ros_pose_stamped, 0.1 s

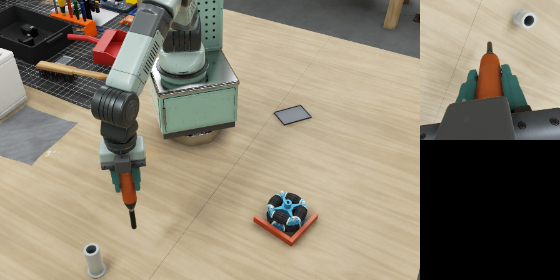R 476 -270 279, 0 -1 -100, -14 -99 1, 33. Camera 1254 -290 1082, -72 20 -66, 27 96 0
pose: {position: {x: 0.4761, y: -0.2696, z: 0.2795}, orientation: {x: 0.998, y: -0.070, z: 0.001, w: 0.004}}
gripper: {position: 0.0334}

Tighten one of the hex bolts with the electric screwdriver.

pose: {position: {x: 0.4679, y: -0.2134, z: 0.2795}, orientation: {x: 0.999, y: 0.039, z: -0.002, w: -0.002}}
gripper: {position: 0.0234}
